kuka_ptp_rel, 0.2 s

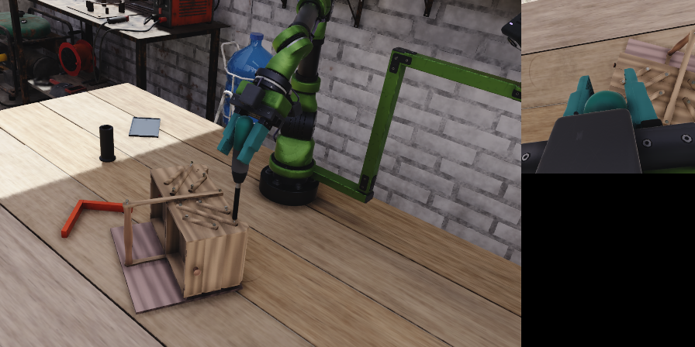R joints -26 -1 0 102 -35 53 21, 432 144 323, 62 1 -79, 1 -100 0, 37. Camera 1016 626 708, -71 -51 -49, -63 77 12

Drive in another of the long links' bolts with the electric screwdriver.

PTP_REL {A1 0.02, A2 -0.01, A3 0.00, A4 0.40, A5 0.00, A6 -0.44, A7 0.32}
GRIP(27.2)
